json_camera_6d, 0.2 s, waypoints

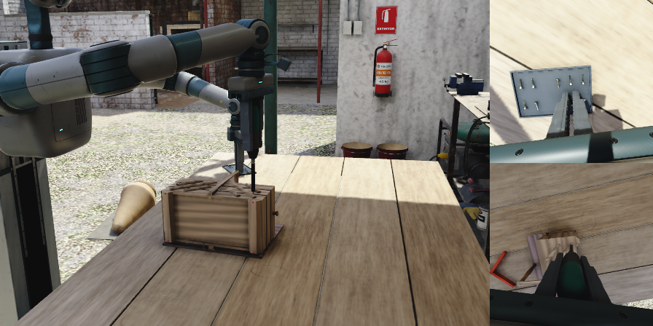R 18 -46 1217, 2 96 27, -55 23 -80, 32. L -22 25 2005, 1 96 27, 43 24 -87, 7. Base. Camera 1329, -2 -96 -26
{"right": {"position": [0.018, -0.046, 1.217], "rotation": [0.834, 0.133, -0.536, -0.552, 0.232, -0.801], "gripper": 0.032}, "left": {"position": [-0.022, 0.025, 2.005], "rotation": [0.904, -0.126, 0.408, 0.427, 0.239, -0.872], "gripper": 0.007}, "base": [0.000, 0.000, 0.000]}

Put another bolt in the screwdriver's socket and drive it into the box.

{"right": {"position": [0.018, -0.041, 1.218], "rotation": [0.828, 0.131, -0.545, -0.560, 0.228, -0.796], "gripper": 0.023}, "left": {"position": [-0.022, 0.025, 2.005], "rotation": [0.904, -0.126, 0.408, 0.427, 0.239, -0.872], "gripper": 0.009}, "base": [0.000, 0.000, 0.000]}
